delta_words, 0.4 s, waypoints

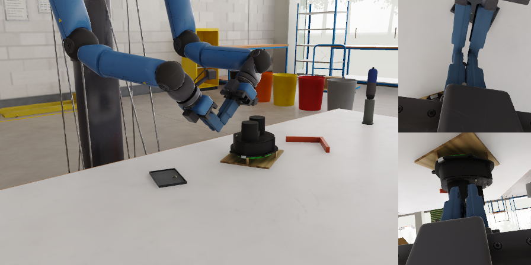R 46 260 1071, 54 70 46, -64 -1 77, 11. L 63 244 1086, -54 71 -45, -64 0 77, 6. Base. Camera 389, 0 25 97, 100 1 0

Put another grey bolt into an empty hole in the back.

R left 37 up 42 near 29 L right 12 up 38 away 9 close 6 B500500500
